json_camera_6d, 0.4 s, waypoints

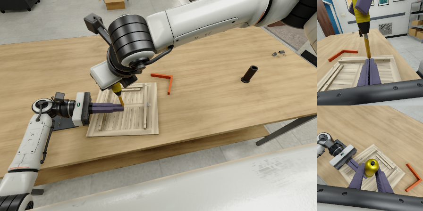R -151 -78 441, -42 8 90, 73 -56 40, 32. L -161 9 555, 94 -1 33, 21 80 -56, 2. Base. Head -12 55. Camera 540, 0 -57 -82
{"right": {"position": [-0.151, -0.078, 0.441], "rotation": [-0.534, -0.827, -0.175, 0.731, -0.556, 0.396], "gripper": 0.032}, "left": {"position": [-0.161, 0.009, 0.555], "rotation": [0.257, -0.599, -0.758, 0.209, 0.800, -0.562], "gripper": 0.002}, "base": [0.000, 0.000, 0.000], "head": [-0.210, 0.959]}

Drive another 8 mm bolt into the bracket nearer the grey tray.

{"right": {"position": [-0.151, -0.078, 0.440], "rotation": [-0.532, -0.827, -0.179, 0.731, -0.556, 0.396], "gripper": 0.000}, "left": {"position": [-0.160, 0.009, 0.556], "rotation": [0.262, -0.599, -0.757, 0.209, 0.800, -0.562], "gripper": 0.010}, "base": [0.000, 0.000, 0.000], "head": [-0.199, 0.959]}
